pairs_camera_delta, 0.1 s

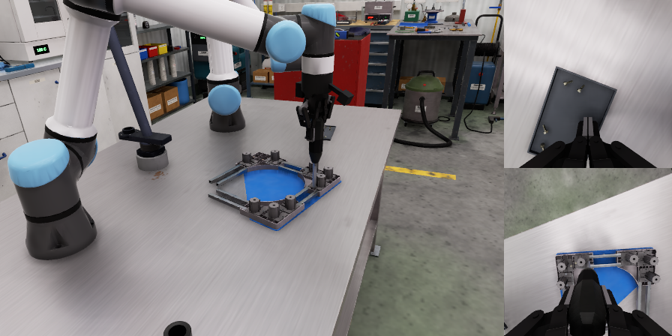R 163 -98 970, 5 90 44, -70 34 -63, 34. L 238 -168 1446, 6 92 38, -100 6 0, 0. Camera 1283, -4 -90 -43

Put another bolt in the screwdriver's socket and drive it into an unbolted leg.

R: position x=-1 y=+3 z=+2 rotation rx=+0.2 ry=-0.1 rz=+0.1 grip=-9 | L: position x=+0 y=+0 z=+0 grip=+1
